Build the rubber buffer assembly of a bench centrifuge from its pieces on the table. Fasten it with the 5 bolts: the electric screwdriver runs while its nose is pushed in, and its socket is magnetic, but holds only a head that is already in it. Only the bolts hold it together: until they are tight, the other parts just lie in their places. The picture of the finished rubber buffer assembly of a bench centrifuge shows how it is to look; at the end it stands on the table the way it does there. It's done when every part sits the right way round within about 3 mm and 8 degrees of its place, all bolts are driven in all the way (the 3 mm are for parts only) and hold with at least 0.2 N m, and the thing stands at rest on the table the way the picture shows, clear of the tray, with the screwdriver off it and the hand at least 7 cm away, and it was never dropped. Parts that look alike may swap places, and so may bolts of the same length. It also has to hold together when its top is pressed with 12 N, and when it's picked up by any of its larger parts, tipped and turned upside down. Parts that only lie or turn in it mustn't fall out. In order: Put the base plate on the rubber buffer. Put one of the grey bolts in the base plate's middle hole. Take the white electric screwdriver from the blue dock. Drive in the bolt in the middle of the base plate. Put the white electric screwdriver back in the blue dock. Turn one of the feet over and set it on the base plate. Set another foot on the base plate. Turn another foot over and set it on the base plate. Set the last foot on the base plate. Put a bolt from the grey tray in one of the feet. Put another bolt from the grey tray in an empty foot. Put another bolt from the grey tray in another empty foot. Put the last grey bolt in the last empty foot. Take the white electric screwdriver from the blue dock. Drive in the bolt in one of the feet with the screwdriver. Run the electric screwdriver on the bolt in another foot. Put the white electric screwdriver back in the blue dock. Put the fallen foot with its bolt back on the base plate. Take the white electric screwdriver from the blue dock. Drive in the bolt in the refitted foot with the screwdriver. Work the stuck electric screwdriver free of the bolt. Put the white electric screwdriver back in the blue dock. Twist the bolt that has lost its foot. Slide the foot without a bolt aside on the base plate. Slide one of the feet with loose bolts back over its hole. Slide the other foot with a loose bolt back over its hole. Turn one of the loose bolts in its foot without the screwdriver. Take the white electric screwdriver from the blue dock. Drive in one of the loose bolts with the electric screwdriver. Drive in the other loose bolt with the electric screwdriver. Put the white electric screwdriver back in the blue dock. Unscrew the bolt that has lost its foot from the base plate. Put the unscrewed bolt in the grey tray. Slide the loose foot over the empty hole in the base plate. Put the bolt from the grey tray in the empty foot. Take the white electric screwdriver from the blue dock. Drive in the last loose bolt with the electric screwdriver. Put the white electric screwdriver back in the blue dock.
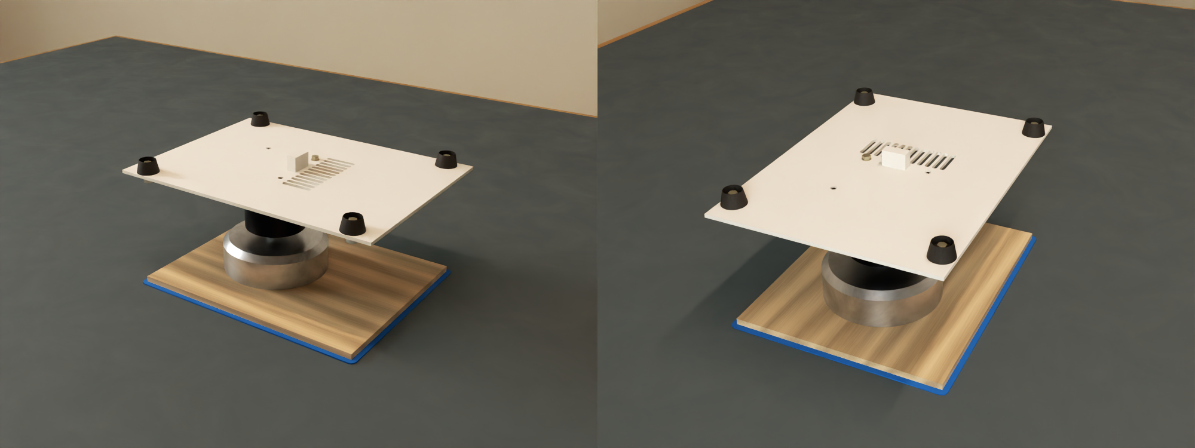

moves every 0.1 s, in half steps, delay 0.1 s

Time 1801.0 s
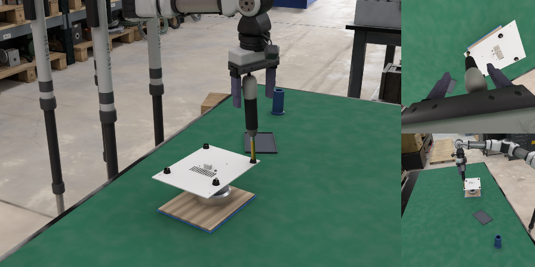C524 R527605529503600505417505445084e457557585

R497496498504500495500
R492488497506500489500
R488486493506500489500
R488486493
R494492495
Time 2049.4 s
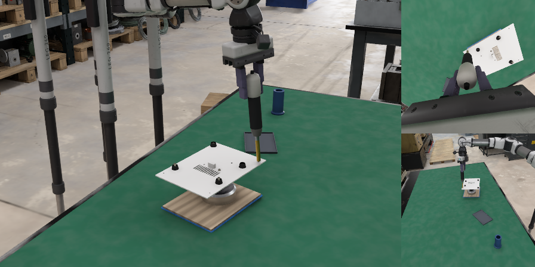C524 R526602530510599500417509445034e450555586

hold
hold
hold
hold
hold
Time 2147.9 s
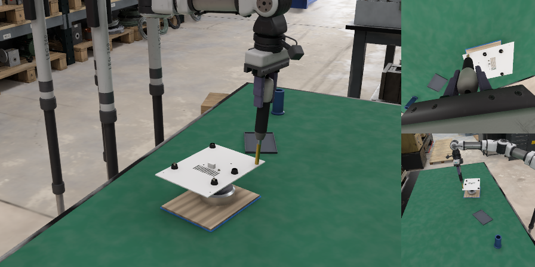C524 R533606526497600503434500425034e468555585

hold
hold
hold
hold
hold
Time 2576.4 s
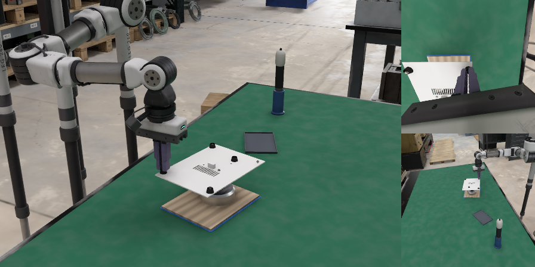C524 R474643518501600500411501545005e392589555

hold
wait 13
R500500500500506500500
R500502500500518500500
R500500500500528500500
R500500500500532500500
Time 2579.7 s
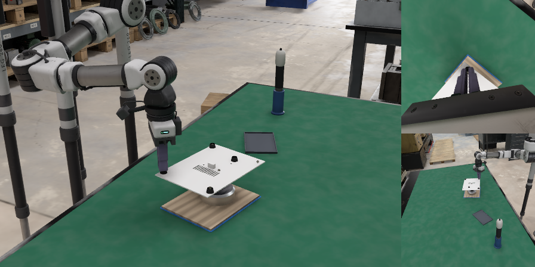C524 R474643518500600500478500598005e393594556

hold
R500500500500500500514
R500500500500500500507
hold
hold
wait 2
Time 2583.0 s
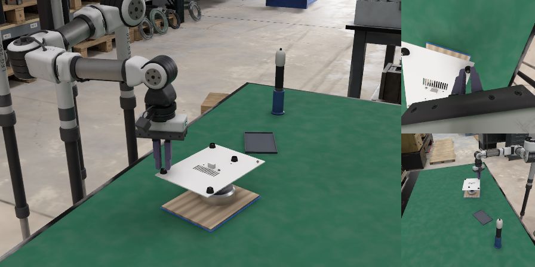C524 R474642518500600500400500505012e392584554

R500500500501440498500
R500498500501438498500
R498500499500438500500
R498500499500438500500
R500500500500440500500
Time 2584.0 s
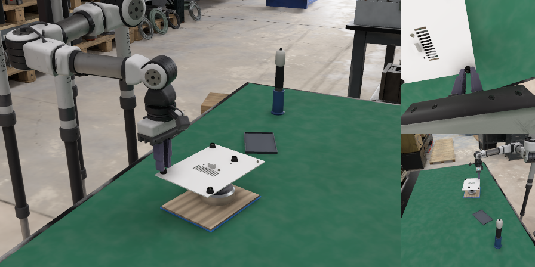C524 R474642517500600501447501415012e391578553

R499500502500438500500
R500500500500440500500
R500500500501440498500
R500500500501438498500
R499500502500438500500
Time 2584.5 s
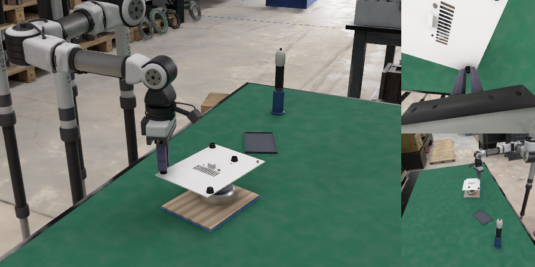C524 R474642518500600501498501400012e391576553

R500500500500438500500
R500500500500440500500
R501500498500440500500
R500500500500440500500
R500500500500456500500
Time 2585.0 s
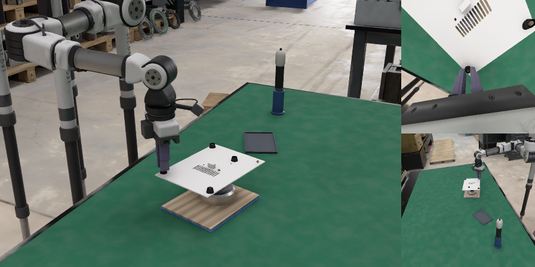C524 R475642518500600501549501413012e392574552

R500500500500478500500
R500500500
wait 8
R500500500500500500497
hold
hold
hold
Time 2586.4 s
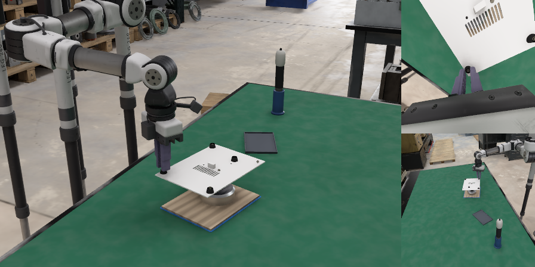C524 R474642518500600501557501418012e392573552

R500500500500500500497
hold
hold
hold
hold
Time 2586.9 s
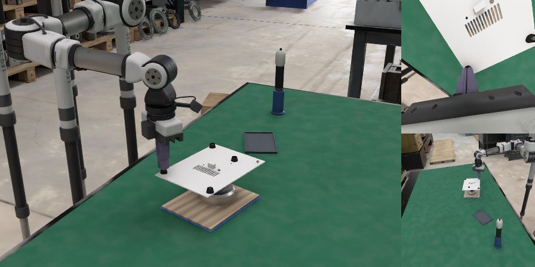C524 R474642518500600501557501418000e392573552

hold
R500500500
hold
hold
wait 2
R500500500500500500512
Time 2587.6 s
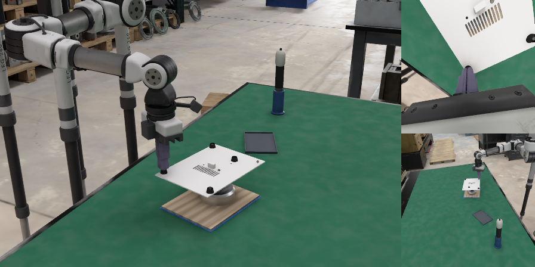C524 R474642518500600501557501418000e392573552

hold
hold
hold
hold
hold
hold
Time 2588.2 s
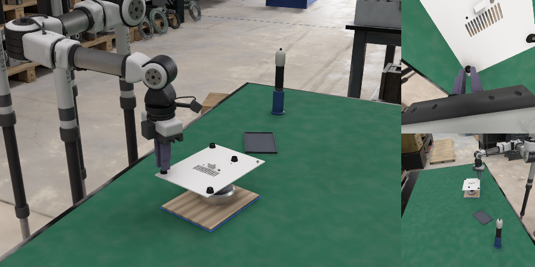C524 R474642518500600501557501418012e392573552

hold
hold
hold
hold
hold
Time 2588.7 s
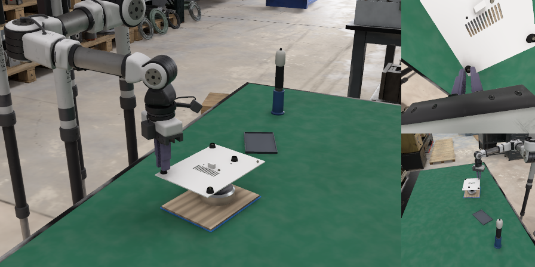C524 R474642518500600501557501418012e392573552

hold
hold
hold
hold
hold
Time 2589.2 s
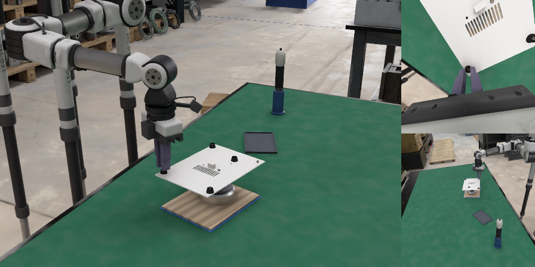C524 R474642518500600501557501418012e392573552

hold
hold
hold
R499500502
hold
R497502500
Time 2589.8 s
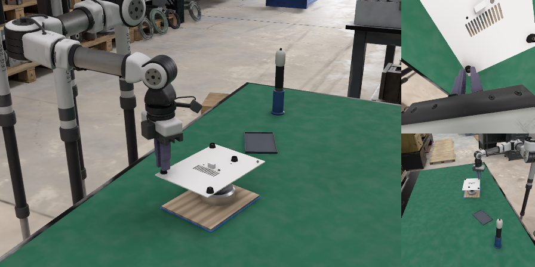C524 R474642518500600501557501418012e391573552

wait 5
R500500500500500500497
hold
hold
hold
R500500500500500500497
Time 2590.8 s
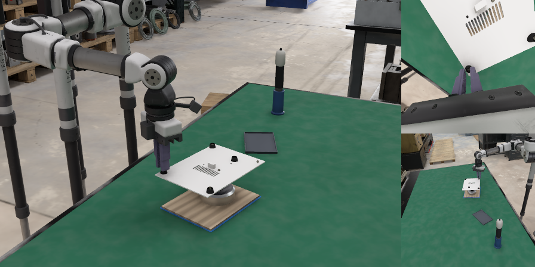C524 R474642518500600501557501418008e391573553

R500500500500500500497
hold
hold
hold
hold
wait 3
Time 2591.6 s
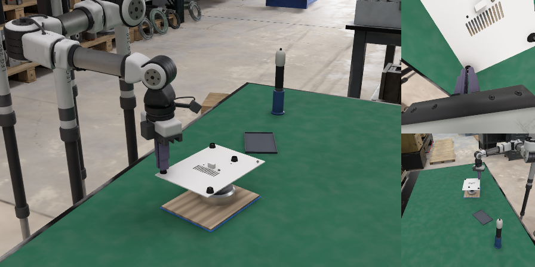C524 R474642518500600501557501418005e391573553

hold
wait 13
R502500501500520500500
R502500501500552500500
R502500501500576500500
R502500501500584500500
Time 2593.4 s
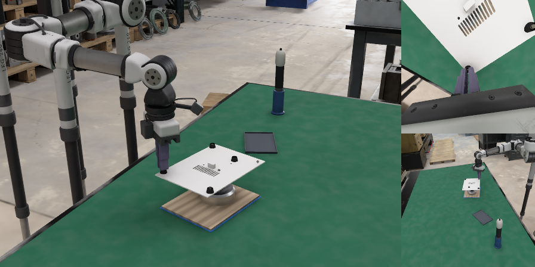C524 R474642518500600501531501405005e391574553

R502500501500584500500
R502500501500584500500
R502502501500586500500
R502502501500586500500
R500502500500584500500
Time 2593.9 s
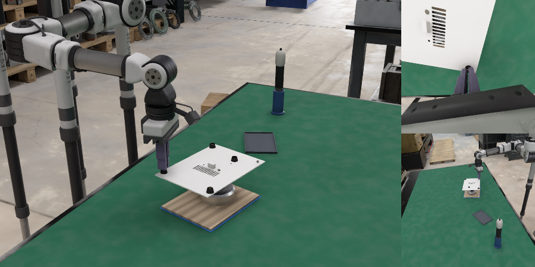C524 R474642518500600501459501409005e391575553

R501500498500584500500
R501500498500584500500
R501500498500586500500
R501500498500586500500
R501500498500584500500
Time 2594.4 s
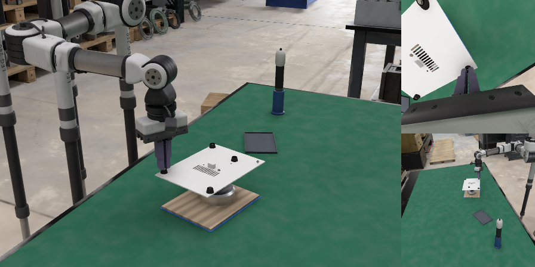C524 R474642518501600501408501460005e391576553

R501500498500584500500
R501500498500584500500
R501500498500586500500
R500500500500586500500
R500500500500584500500
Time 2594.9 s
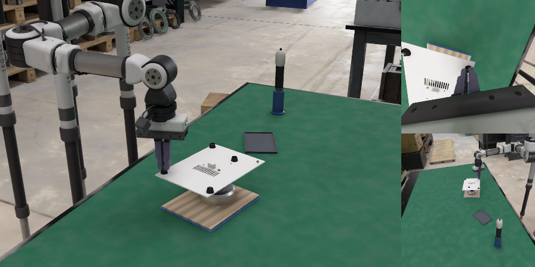C524 R475642518501600500405501532005e391578553

R500500500500584500500
R500500497500584500500
R500500497500586500500
R500500497500586500500
R500500500502584501500
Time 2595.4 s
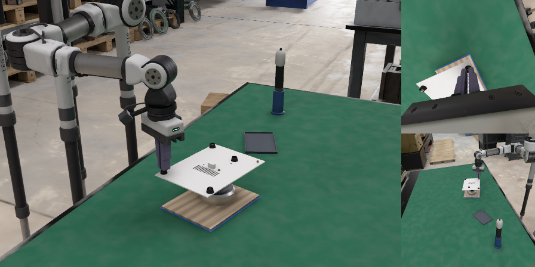C524 R475642517501600499451501587005e391580553

R500502500502564501500
R500502500500532500500
hold
hold
R500500500
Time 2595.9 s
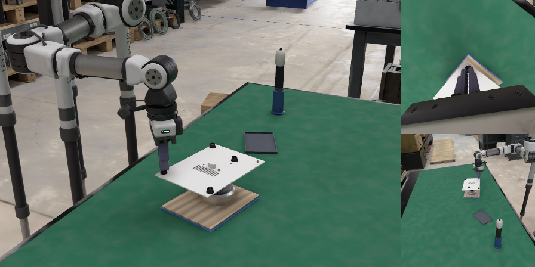C524 R475642517500600499478501597005e392581553

R500500500500500500514
R500500500500500500507
hold
hold
hold
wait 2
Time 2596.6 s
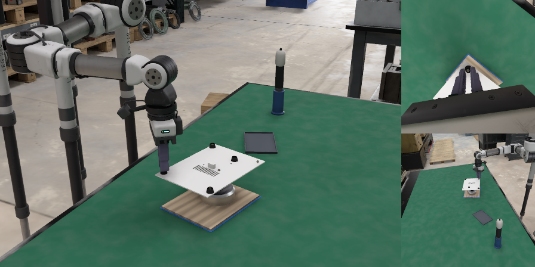C524 R475642517500600499478501597012e391581553

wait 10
R500498500500496500500
R500498500500474500500
R500498500500450500500
R499500502500436500500
R499500502500434500500
R499500502500434500500
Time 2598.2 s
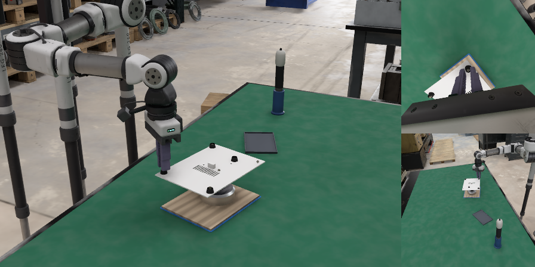C524 R474642518501600500447501585012e391579553

R499500502500432500500
R499500502500432500500
R498500499500434500500
R500500500500434500500
R500500500500432500500
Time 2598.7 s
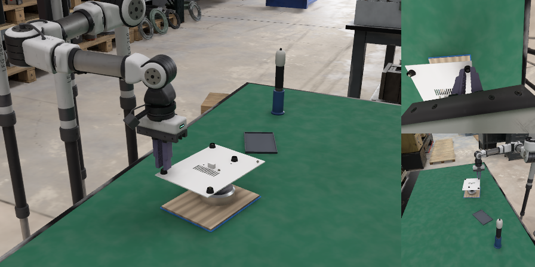C524 R474642517501600500409501542012e391576553

R500500500500432500500
R500498500500434500500
R500500500500434500500
R500500500500434500500
R500500500500432500500
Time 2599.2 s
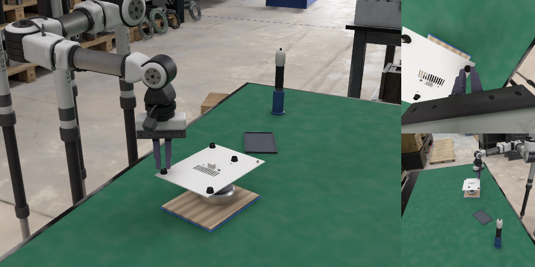C524 R474642518501600500401501485012e391574553

R499500502501432498500
R499500502501434498500
R500500500500434500500
R501500498500434500500
R500500500500432500500
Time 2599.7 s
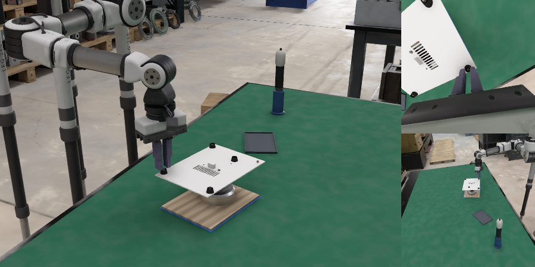C524 R474642518501600501426501433012e392572552

R500500500500432500500
R502500501500432500500
R502500501500434500500
R500500500500434500500
R498500499500434500500
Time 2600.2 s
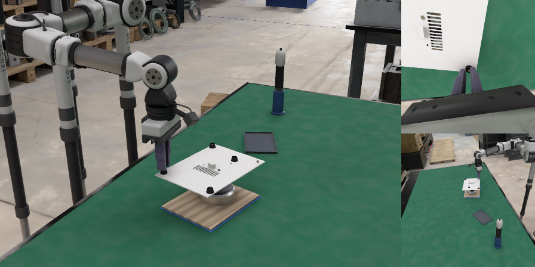C524 R474642518500600501475501403012e392570552

R500500497500432500500
R500500500500438500500
R500500500500458500500
hold
R500500500
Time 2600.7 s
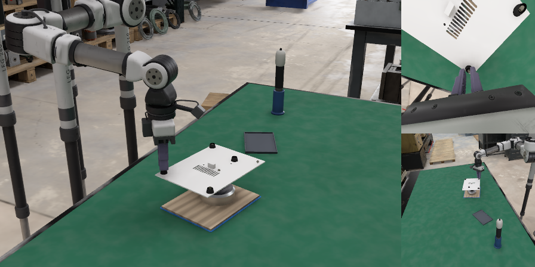C524 R474642518499600501522501403012e392569552

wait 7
R500500500500500500497
hold
hold
hold
hold
R500500500500500500497
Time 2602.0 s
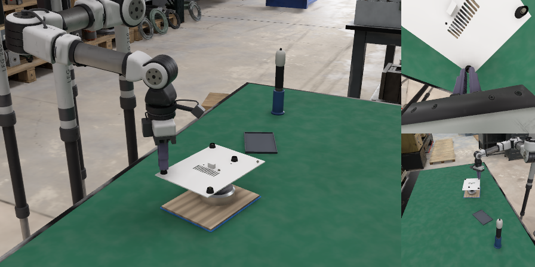C524 R474642518499600501522501402007e392569552

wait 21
R500500500500500500512
hold
hold
hold
hold
